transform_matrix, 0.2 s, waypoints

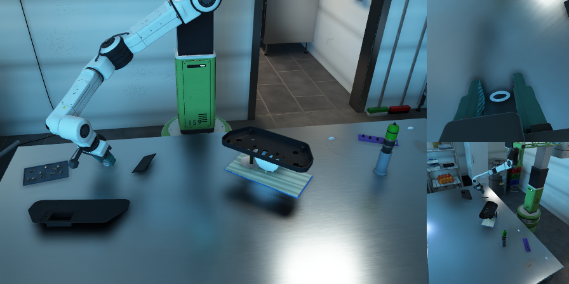R 568 -386 21, -43 26 -87, 52 85 0, 37. Base. Camera 1741 -161 844, -83 12 -55, 14 99 0
matrix: -0.740 0.521 -0.426 0.568 0.452 0.854 0.260 -0.386 0.499 0.000 -0.867 0.021; gripper: 0.037
base: 0.000 0.000 0.000

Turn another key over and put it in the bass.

matrix: -0.740 0.521 -0.426 0.567 0.452 0.854 0.260 -0.386 0.499 0.000 -0.867 0.020; gripper: 0.040
